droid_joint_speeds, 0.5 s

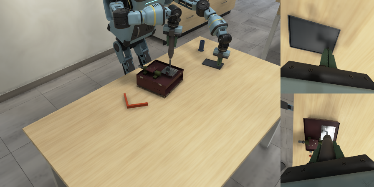R joints 120 41 -93 103 98 -92 123, 483 -191 1053, 1 0 -100, 87 49 0, 36. L joints 101 15 -119 41 -71 63 127, 634 224 790, 0 -1 -100, 97 23 0, 2. Torso joints 459. Base. Camera 1332 -1324 1768, -55 55 -62, 71 70 0

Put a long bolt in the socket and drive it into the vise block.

[-0.01, 0.01, 0.00, 0.00, -0.01, 0.00, -0.01, 1.00, 0.09, 0.39, 0.32, 0.67, 0.08, -0.12, -1.07, 1.00, 0.000, 0.000, 0.000, 0.000]
